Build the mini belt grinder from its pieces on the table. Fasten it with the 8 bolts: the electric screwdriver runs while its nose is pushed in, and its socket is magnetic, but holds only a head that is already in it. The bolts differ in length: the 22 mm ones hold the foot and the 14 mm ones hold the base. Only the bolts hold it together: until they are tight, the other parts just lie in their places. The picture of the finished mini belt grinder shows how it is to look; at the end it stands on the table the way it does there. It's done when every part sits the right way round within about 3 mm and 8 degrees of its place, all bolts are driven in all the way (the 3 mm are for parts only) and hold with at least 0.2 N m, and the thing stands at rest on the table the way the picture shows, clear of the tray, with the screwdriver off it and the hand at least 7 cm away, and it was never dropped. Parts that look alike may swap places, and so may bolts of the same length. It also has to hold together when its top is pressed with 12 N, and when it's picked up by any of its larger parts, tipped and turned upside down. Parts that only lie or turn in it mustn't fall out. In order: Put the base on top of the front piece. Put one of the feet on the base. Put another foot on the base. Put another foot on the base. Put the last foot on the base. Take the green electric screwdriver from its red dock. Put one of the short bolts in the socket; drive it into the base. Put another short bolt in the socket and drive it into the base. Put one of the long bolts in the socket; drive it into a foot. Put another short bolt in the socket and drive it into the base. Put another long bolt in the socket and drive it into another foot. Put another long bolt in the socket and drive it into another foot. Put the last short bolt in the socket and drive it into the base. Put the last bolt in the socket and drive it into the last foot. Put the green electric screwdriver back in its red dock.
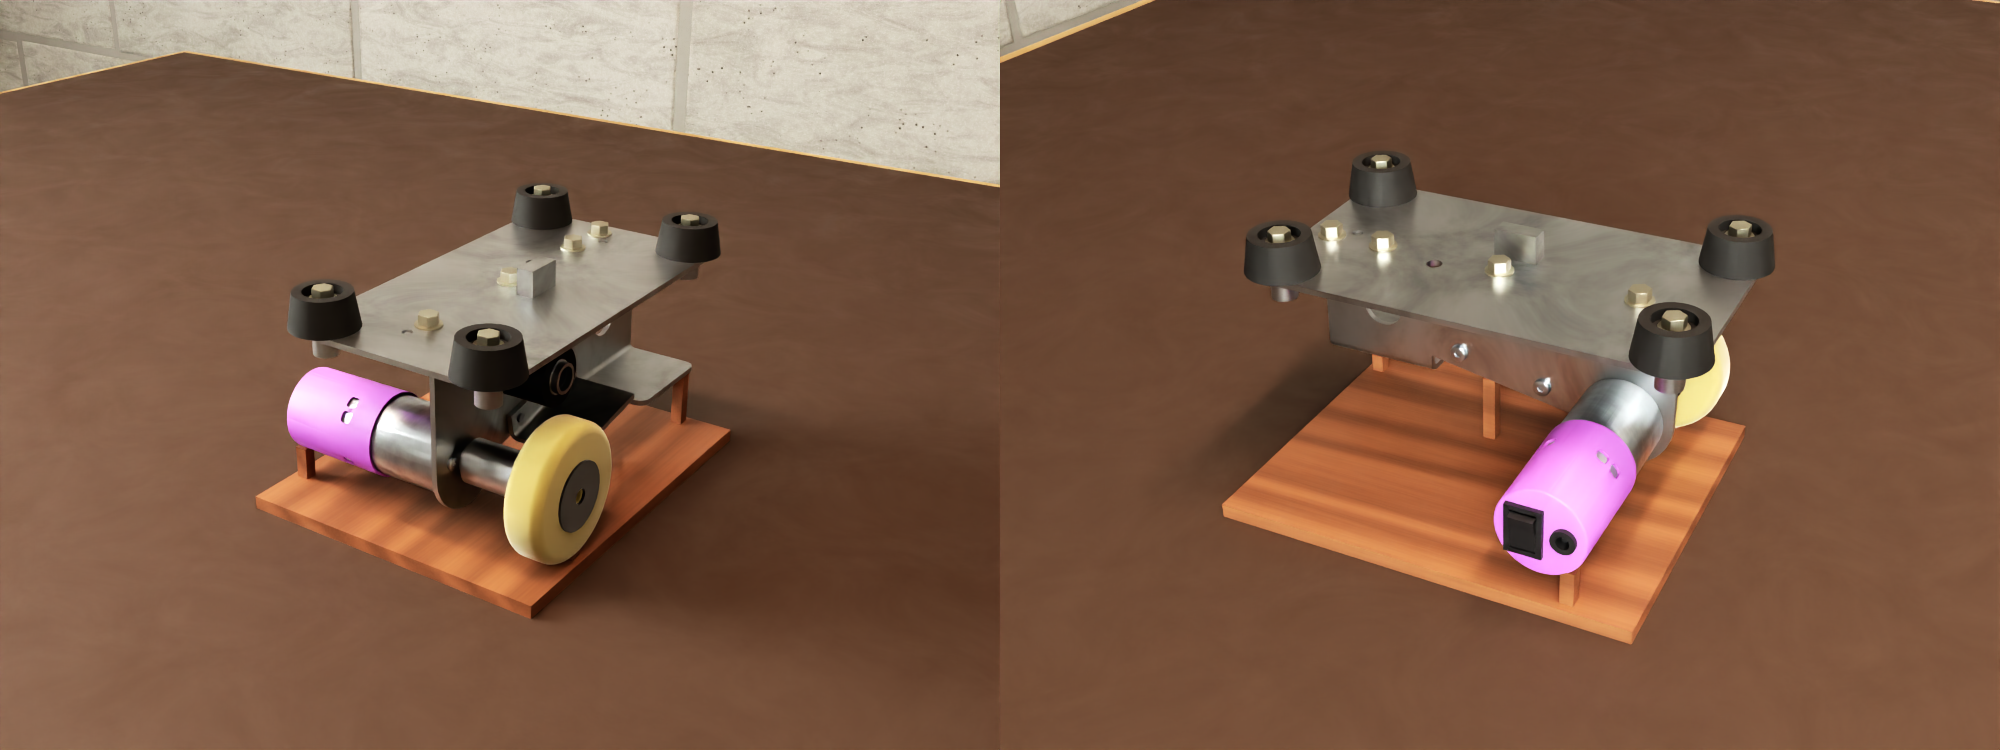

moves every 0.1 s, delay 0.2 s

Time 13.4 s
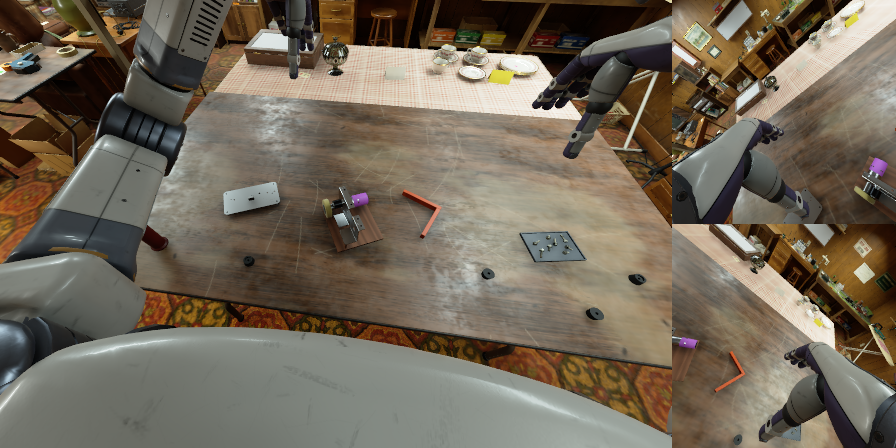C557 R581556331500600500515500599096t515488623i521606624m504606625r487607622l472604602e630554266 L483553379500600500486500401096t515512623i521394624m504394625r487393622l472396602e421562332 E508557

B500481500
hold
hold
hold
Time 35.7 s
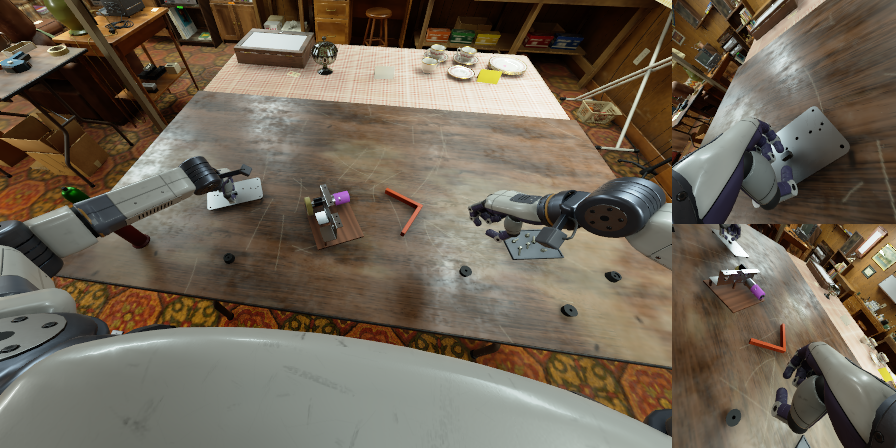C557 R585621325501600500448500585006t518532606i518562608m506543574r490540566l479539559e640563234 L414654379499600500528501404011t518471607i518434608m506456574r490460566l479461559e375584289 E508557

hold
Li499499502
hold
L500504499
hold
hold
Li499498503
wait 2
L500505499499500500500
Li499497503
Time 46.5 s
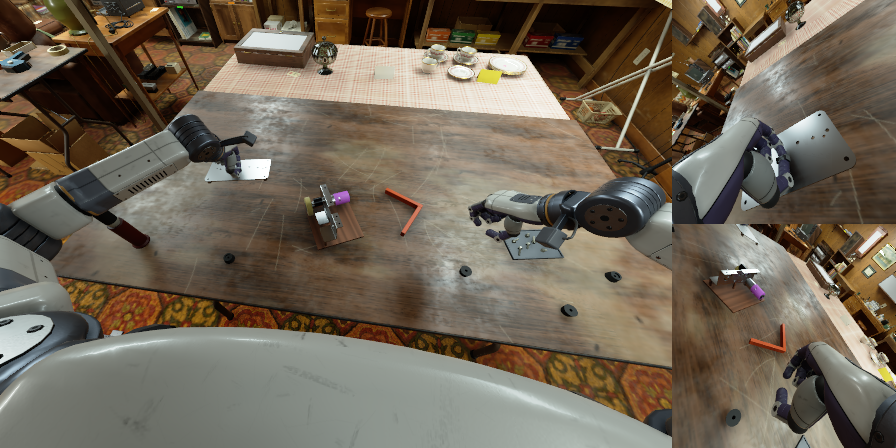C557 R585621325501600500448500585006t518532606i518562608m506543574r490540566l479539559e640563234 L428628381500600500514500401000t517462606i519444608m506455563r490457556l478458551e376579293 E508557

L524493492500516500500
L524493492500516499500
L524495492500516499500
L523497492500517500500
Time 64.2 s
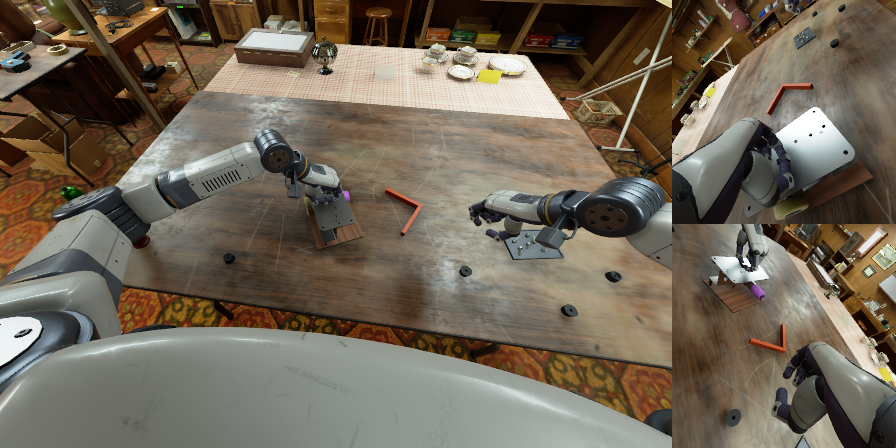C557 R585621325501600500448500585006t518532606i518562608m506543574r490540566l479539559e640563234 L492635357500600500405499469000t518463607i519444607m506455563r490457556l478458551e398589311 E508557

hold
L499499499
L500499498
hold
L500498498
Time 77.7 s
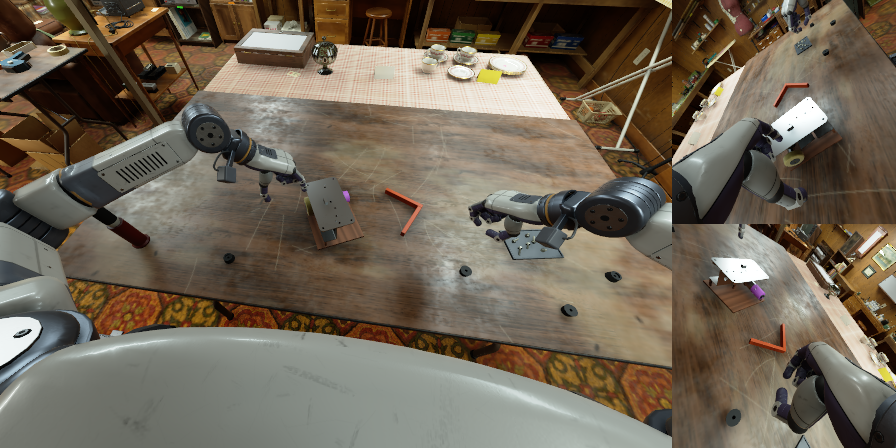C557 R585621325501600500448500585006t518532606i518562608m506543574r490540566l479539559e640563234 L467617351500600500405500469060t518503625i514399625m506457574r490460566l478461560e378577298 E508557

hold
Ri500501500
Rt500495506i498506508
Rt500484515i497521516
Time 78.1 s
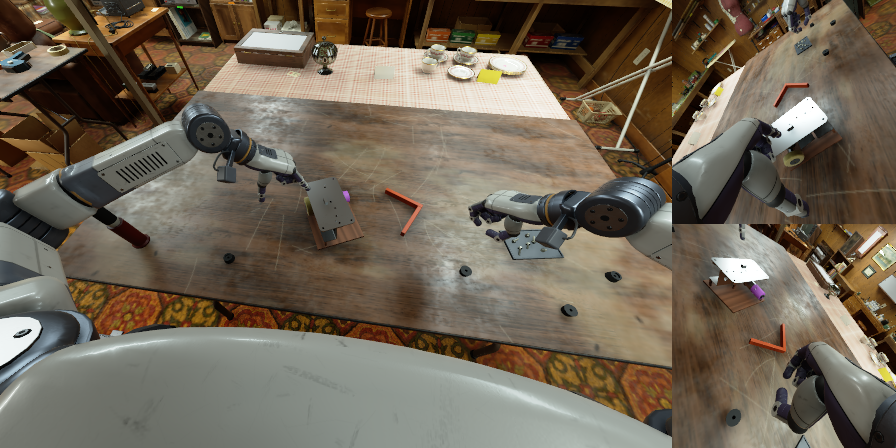C557 R585621325501600500448500585006t518532606i518562608m506543574r490540566l479539559e640563234 L467617351500600500405500469071t515512623i515395624m506457574r490460566l478461560e378577298 E508557

Rt500469518i497535516
Rt499465511i499535507
Rt499473503
Rt498486499i501508498
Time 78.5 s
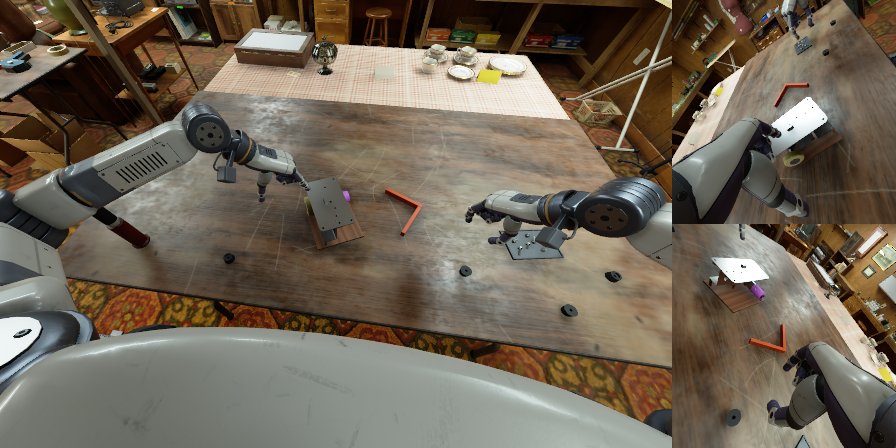C557 R585621325501600500448500585043t518510624i514592626m506543575r490540566l479539559e640563234 L467617351500600500405500469072t515512623i515394624m506457574r490460566l478461560e378577298 E508557

Rt498493498
hold
hold
hold
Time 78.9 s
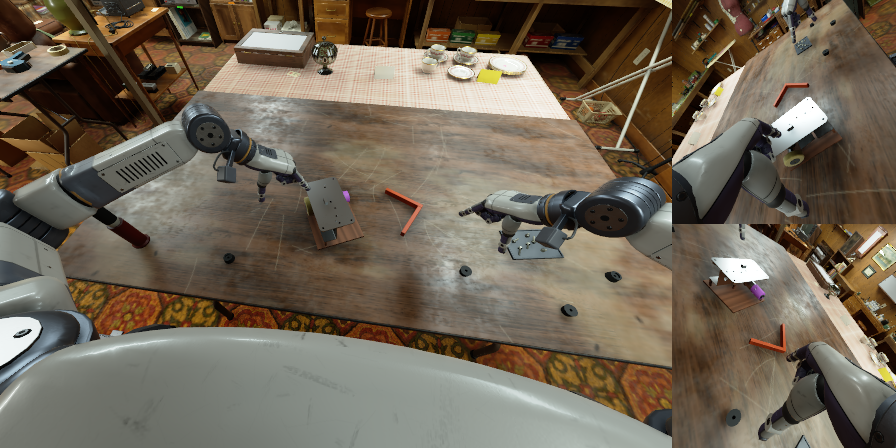C557 R585621325501600500448500585071t516488623i515605624m506543575r490540566l479539559e640563234 L467617351500600500405500469072t515512623i515394624m506457574r490460566l478461560e378577298 E508557

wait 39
R501500500t500510502i500495502 L499500500t500489502i500505502
R509501499500502500500t500516502i500489502 L494501499500497500500t500482502i500511502
R518503497500504500500i500489501 L487502497500494500500t500483501i500511501
R528504496500507500500i500488500 L480503495500491500500t500488500i500512500
R534506496500509500500t500505500i500490499 L475503494500488500500t500488500i500510500
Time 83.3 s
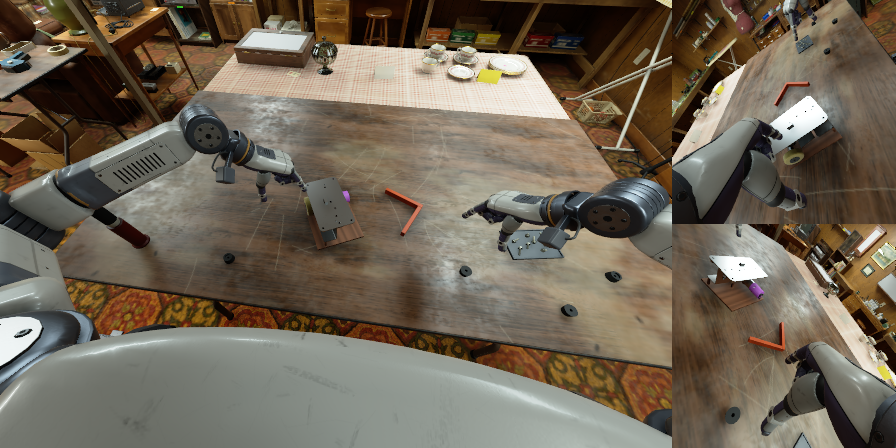C557 R587621324501600500449500586058t515497624i516597626m506543575r490540566l479539559e640562233 L465618350500600500406500466055t515500625i515403626m506457574r490460566l478461560e377577297 E508557

R540506495500510500500t500503499i500489500 L472504494501487500500i500512500
R543507494500511500500i500488500 L470505494500486500500t500492500i500512500
R546507494500511500500t500507499i500494500 L471505495500487500500i500509500
R547507495500511500500t500509499i500495500 L474504495500488500500
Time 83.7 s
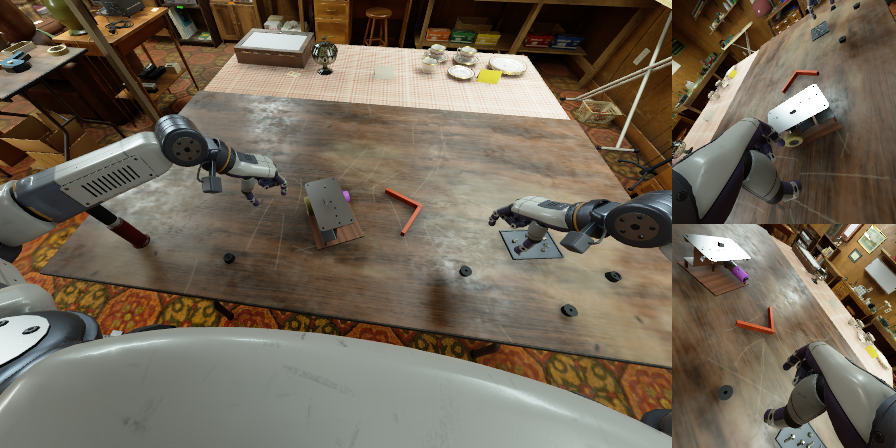C557 R602623323500600500461500592043t515506625i516584625m506543575r490540566l479539559e640557227 L455619348500600500413500451035t515486625i515416626m506457574r490460566l478461560e371573288 E508557

R547507496500511500500t500509500 L479503495500490501500i500503500
R547507497500512500500t500502500i500494500m500500499 L483502495500492500500t501490498i501511498m500500498r500500498l501499498
R546507496500512500500t500513499i501482497m500500497r500501498l500500498 L487502496500494500500t501482497i502519496m500500497r500500497l501499497
R546507494500511499500t502525495i503472493r500500497 L490501497500495500500t500501500i500498500m500500501r500500501l501500500
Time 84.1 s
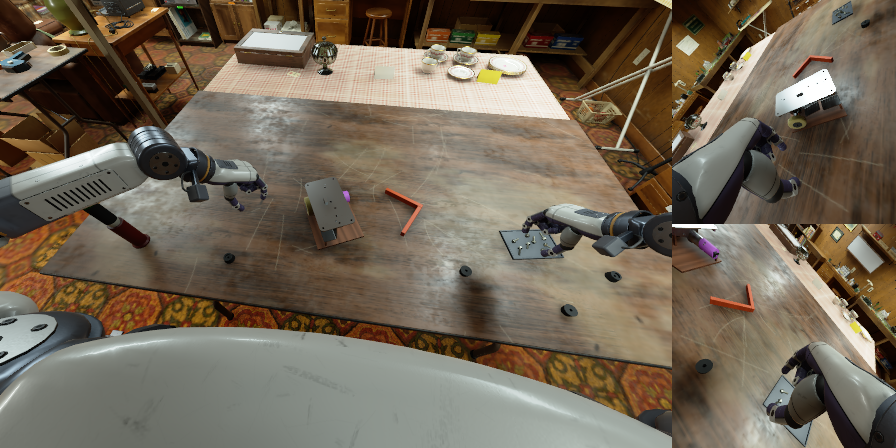C557 R621626321500600500476500597031t515514624i516577625m506543575r490540566l479539559e640551221 L445620346500600500422500438028t515483624i515424626m506457574r490460566l478461560e365566279 E508557

R546506494500511499500t500502500i499505500m500500501r500500501l500500501 L494501499i499491501m500500502r500500502
R546506494500511500500r500500502 Ll500500502
R547507494500511500500r500500502
R547508494500511500500
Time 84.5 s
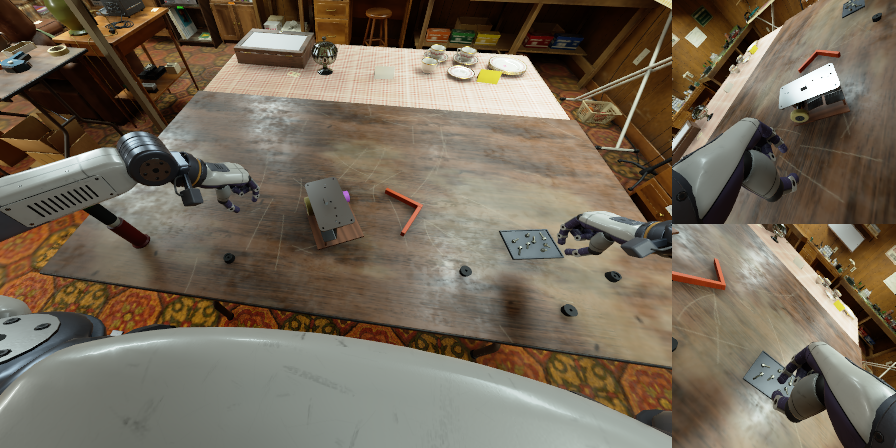C557 R640629318500600500492500600011t516527623i517563623m506543573r490540565l478539559e639549219 L441621345500600500425500433024t515480624i516426625m506457574r490460566l479461559e363563275 E508557

R547508494500512499500t500498500
R547509494500511499500
R545511493500510500500
R543514493500510500500
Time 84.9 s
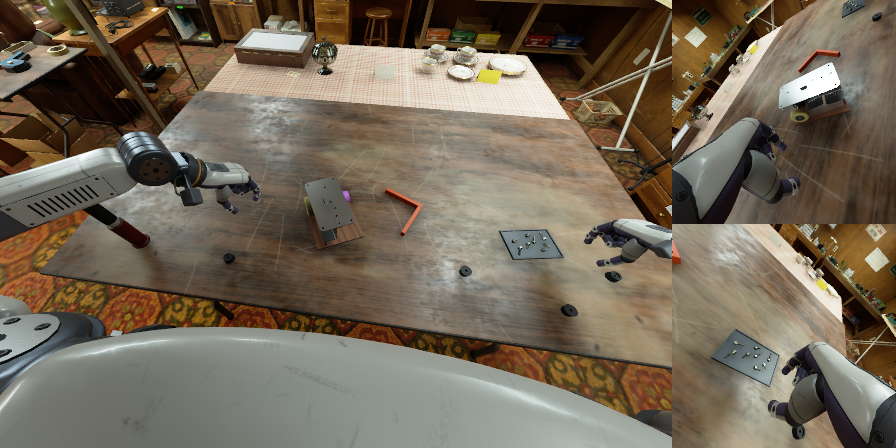C557 R659632316500600500508500600027t515518624i515576625m506543574r490540566l478539560e639549220 L441621345500600500425500434028t515483624i515424625m506457574r490460566l479461560e363563275 E508557

R541515493500509499500
R539516495500507499500
R535515496500506499500
R531515496500506500500
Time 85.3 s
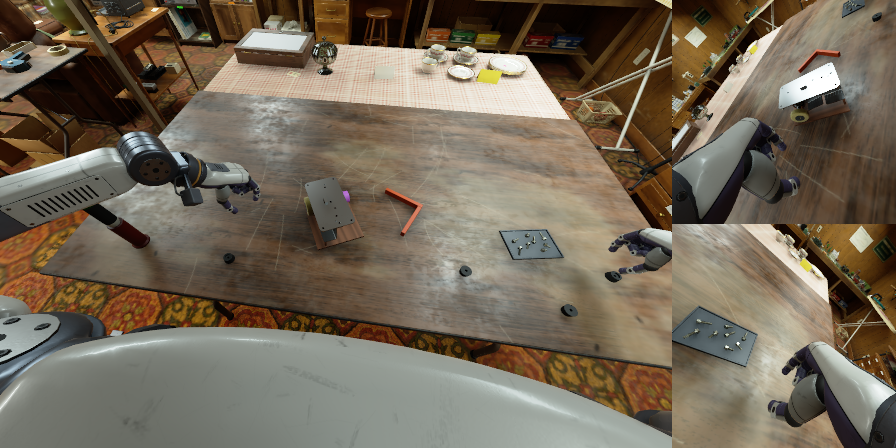C557 R677638313500600500521500598027t515518624i515577625m506543574r490540566l478539560e640554223 L441621345500600500425500434028t515483624i515424625m506457574r490460566l479461560e363563275 E508557

R526512496500505500500
R523510496500504499500
R518507497500504499500
R512505498
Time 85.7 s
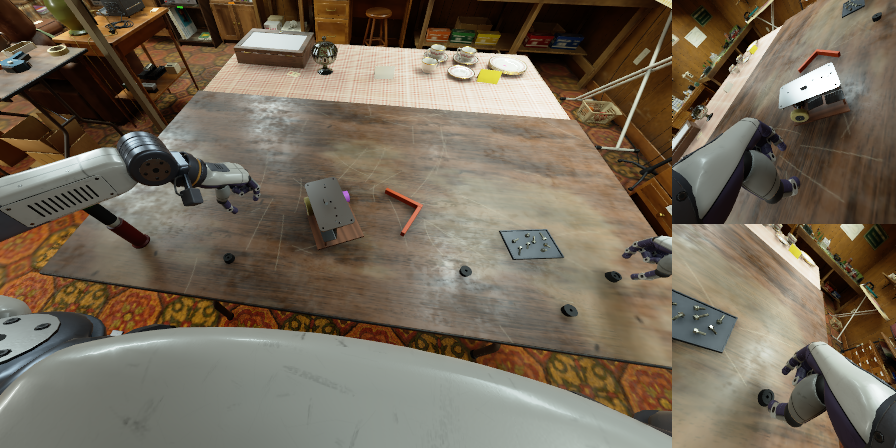C557 R689643311500600500528500596027t515518624i515577625m506543574r490540566l478539560e640560228 L441621345500600500425500434028t515483624i515424625m506457574r490460566l479461560e363563275 E508557

R506503499
hold
hold
hold
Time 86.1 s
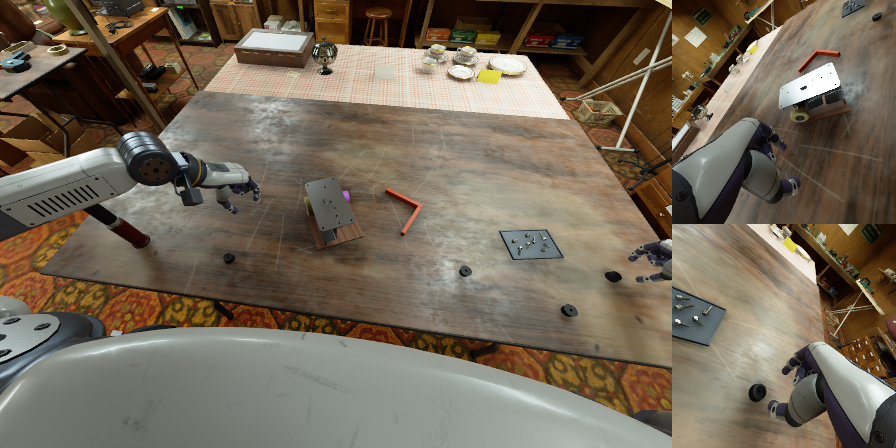C557 R694645310500600500531500595027t515518624i515577625m506543574r490540566l478539560e640563230 L441621345500600500425500434028t515483624i515424625m506457574r490460566l479461560e363563275 E508557

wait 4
R498502499
R495507498500501500500
R491512497
R490514497
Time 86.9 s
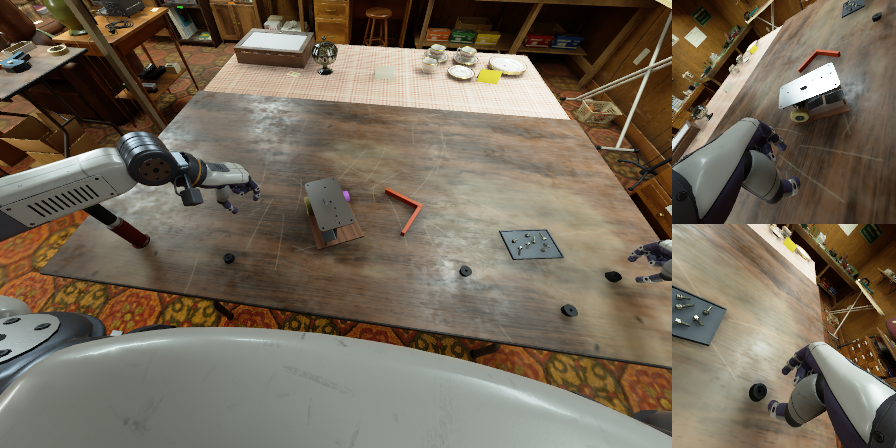C557 R693646310500600500531500595027t515518624i515577625m506543574r490540566l478539560e640563230 L441621345500600500425500434028t515483624i515424625m506457574r490460566l479461560e363563275 E508557

R492515497
R495515499
R498514500
R500511500
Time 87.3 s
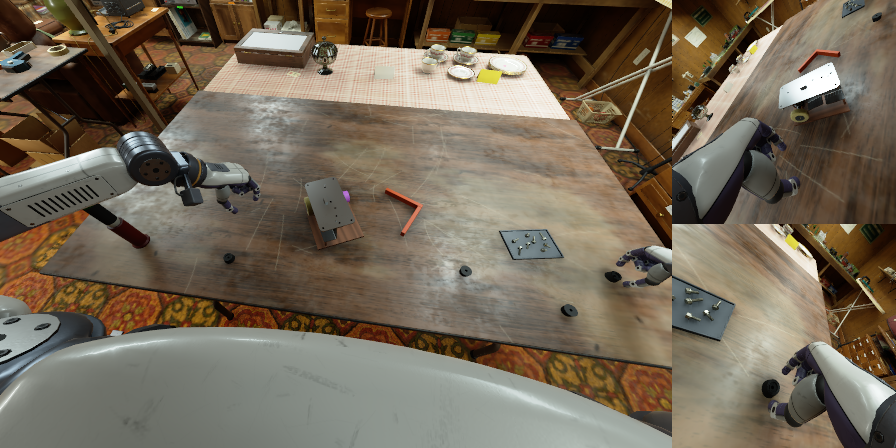C557 R690651309500600500532500595027t515518624i515577625m506543574r490540566l478539560e640563229 L441621345500600500425500434028t515483624i515424625m506457574r490460566l479461560e363563275 E508557

R500507500
hold
hold
Rt500503500i500497500
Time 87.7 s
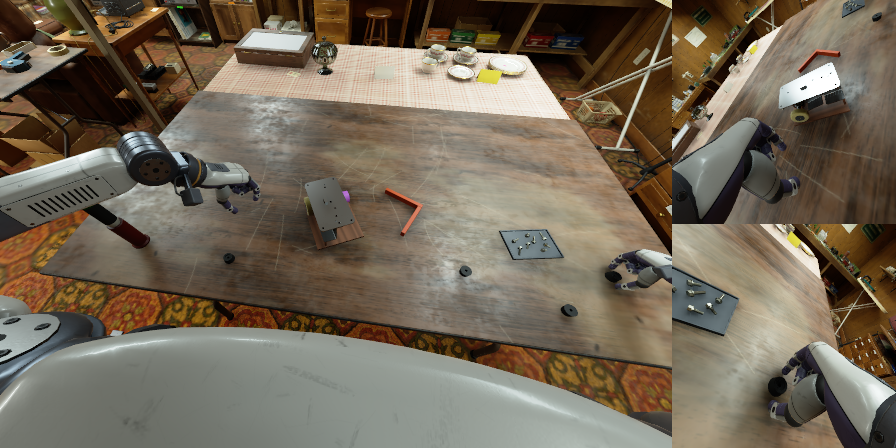C557 R689655309500600500532500595027t515518624i515577625m506543574r490540566l478539560e639566231 L441621345500600500425500434028t515483624i515424625m506457574r490460566l479461560e363563275 E508557

Rt500505500i500496500m500500499l500500499
Rt500511498i501490499m500500497r500500497l501500498
Rt501517496i502484497l501500497
Rt501512498i501489498m500500497r500500497
Rt501511498i501490498m500500497r500500497l501500497
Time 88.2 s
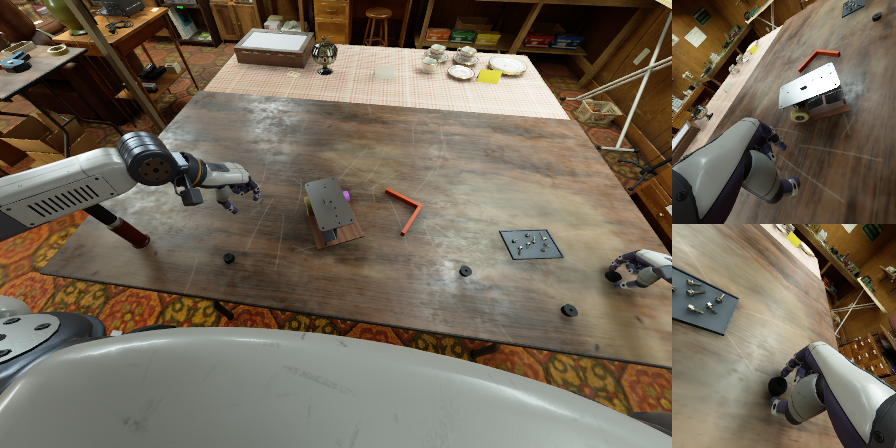C557 R689655309500600500532500595017t515525624i515570625m506543572r490540565l479539558e639566231 L441621345500600500425500434028t515483624i515424625m506457574r490460566l479461560e363563275 E508557

Rt501511498i501489498m500500497r500500497
Rt501513497i502487497m500500497l501501498
Ri502487496m500500497r500500497l500500498
Rt501514496i502486496m500500497l500500498
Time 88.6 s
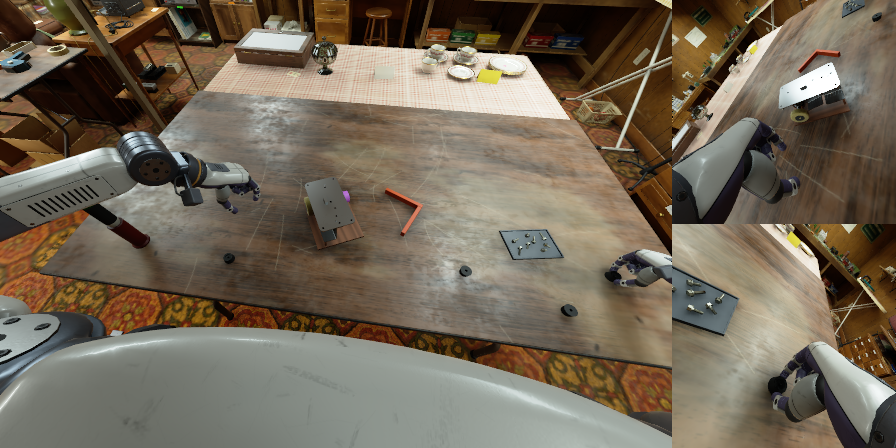C557 R689655309500600500532500595010t515529623i516566624m506543569r490540561l479539555e639566231 L441621345500600500425500434028t515483624i515424625m506457574r490460566l479461560e363563275 E508557

Rm500500497r500501497l500500498
Rt501515496i501486496m500500497l500501498
Rm500501498
Rr499501499l500501499
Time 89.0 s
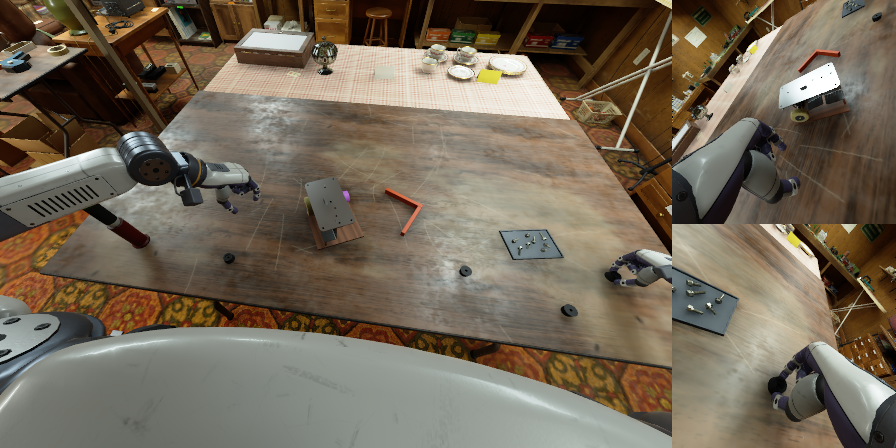C557 R689655309500600500532500595010t515530623i516565625m506543565r490540558l479540553e639566231 L441621345500600500425500434028t515483624i515424625m506457574r490460566l479461560e363563275 E508557

Rm500501499l500501499
Rm500501499r500501499
Rr500501499l500501499
R500499500
R501498501r500501499
R501494501
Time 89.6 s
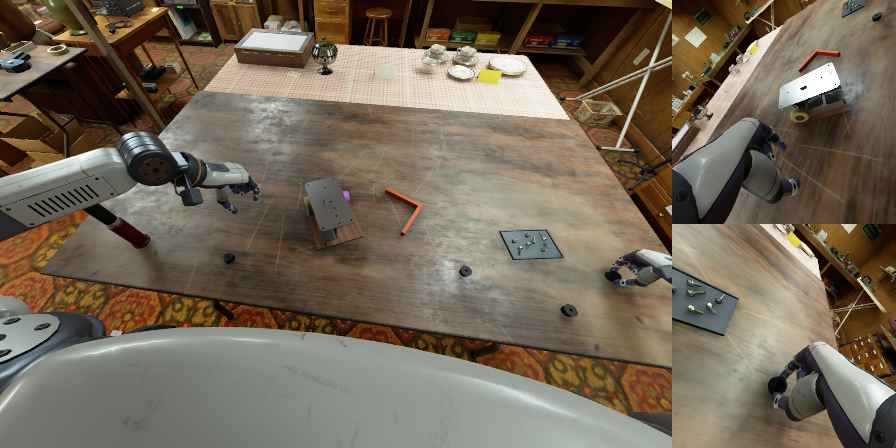C557 R689655309500600500532500595010t515530624i515566625m506545563r490542556l478541551e639566231 L441621345500600500425500434028t515483624i515424625m506457574r490460566l479461560e363563275 E508557

R500490500
R497486500
R492483501
R487477503
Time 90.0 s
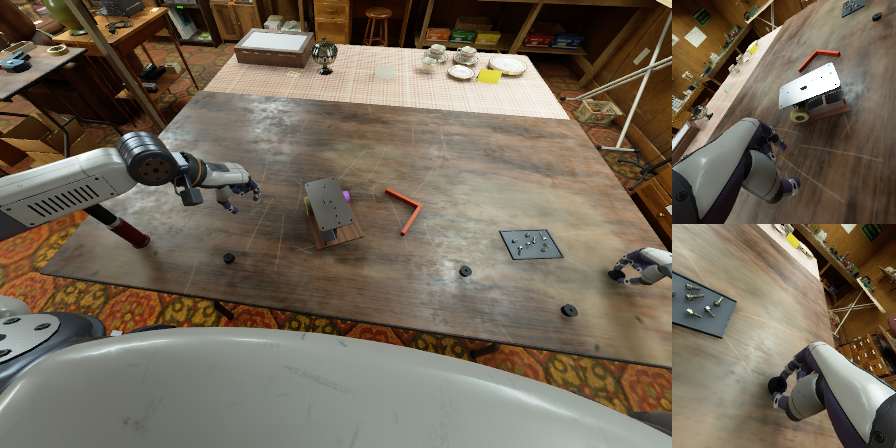C557 R689652309500600500532500595010t515530624i515566625m506545563r490543556l478542551e639565230 L441621345500600500425500434028t515483624i515424625m506457574r490460566l479461560e363563274 E508557

R481471504t501514496
R477465505
R474461507
R472459507
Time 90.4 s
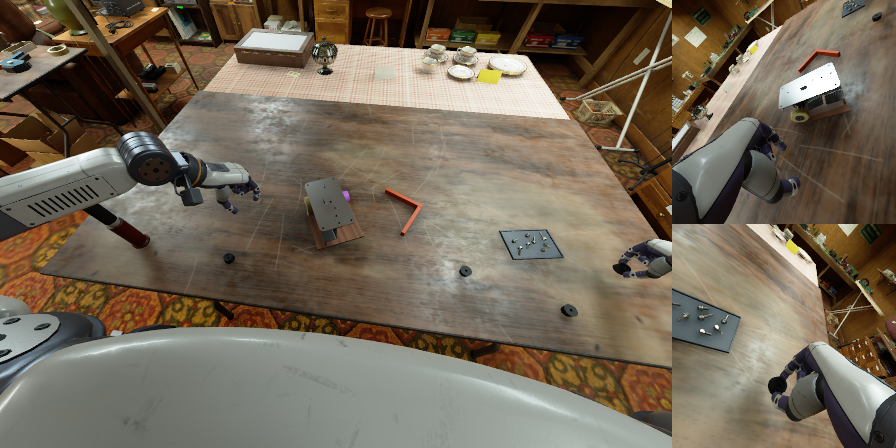C557 R683642310501600500532500595010t515530624i515566625m506545563r490543556l478542551e640558225 L441621345500600500425500434028t515483624i515424625m506457574r490460566l479461560e363563274 E508557

R471459507e497483483
R468464507500497501500
R462473509500494501500
R455484509500491500500 L500499500
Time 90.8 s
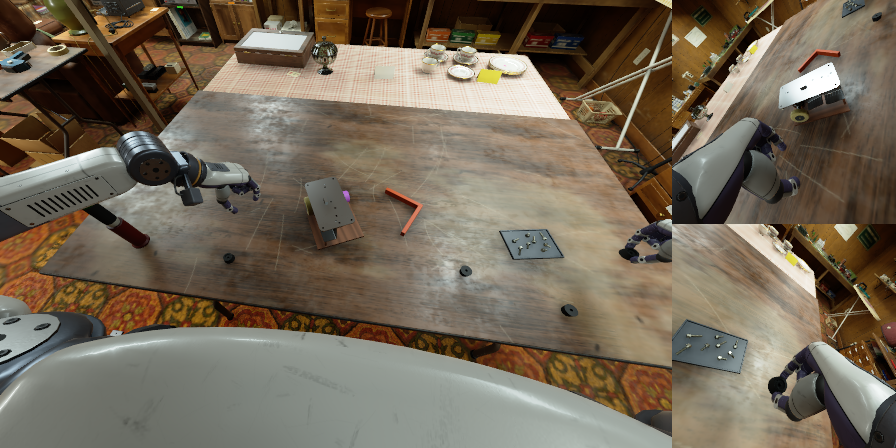C557 R672625313501600500532500595010t515530624i515566625m506545563r490543556l478542551e639548219 L441621345500600500425500434028t515483624i515424625m506457574r490460566l479461560e363563275 E508557

R450493510500488500500
R448499510500487501500
R449501511500487501500
R450501511500487501500
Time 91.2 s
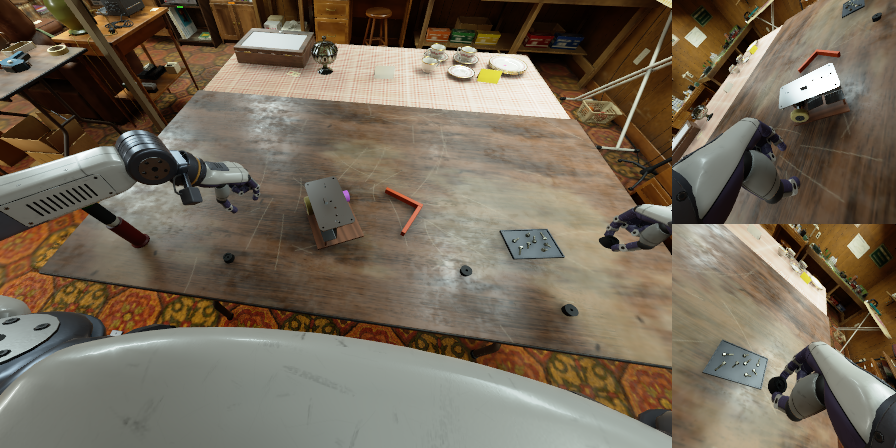C557 R653619317501600500518500598010t515530624i515566625m506545563r490543556l478542551e638545216 L441620345500600500425500434028t515483624i515424625m506457574r490460566l479461560e363563275 E508557

R450501511500487500500
R450500510500487500500
R450500510500487501500
R449500510500486501500
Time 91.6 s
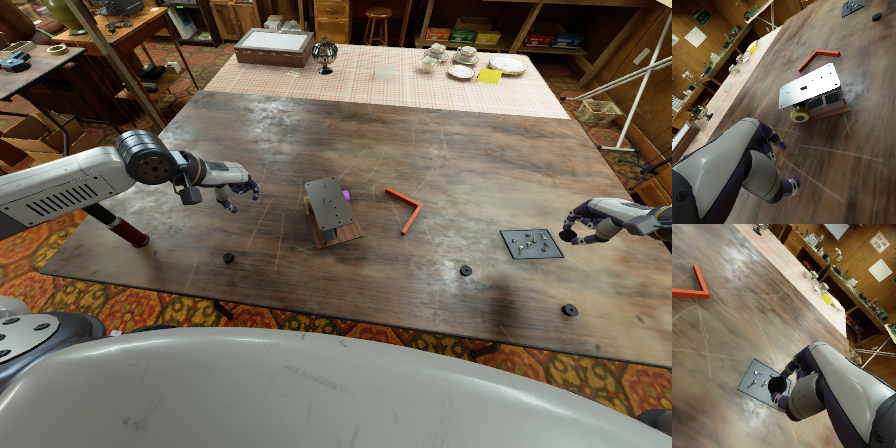C557 R633619322501600500500500600010t515530624i515566625m506545563r490543556l478542551e639547218 L441620345500600500425500434028t515483624i515424625m506457574r490460566l479461560e363563275 E508557

R449499511500487500500
R450499511500487500500
R450500511500487501500
R451501510500487501500e500520525
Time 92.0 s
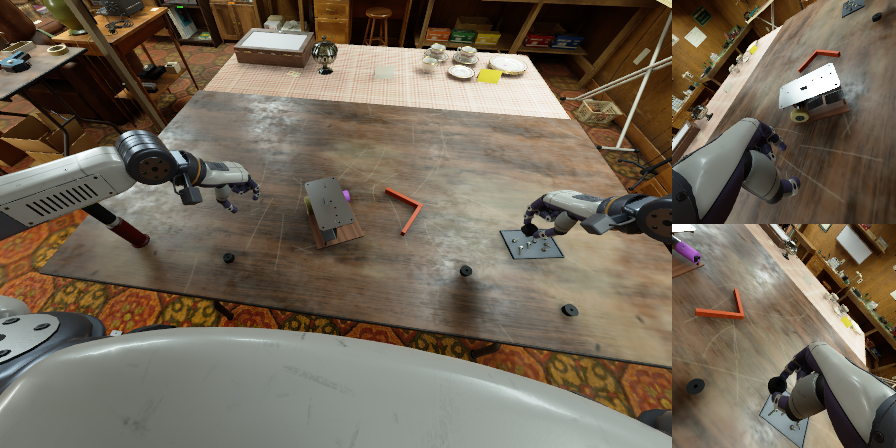C557 R612619326501600500481500598010t515530624i515566625m506545563r490543556l478542551e640553224 L441620345500600500425500434028t515483624i515424625m506457574r490460566l479461560e363563275 E508557

R451500509500487500500
R450500510500487500500
R449501510500487500500
R449500511500487500500
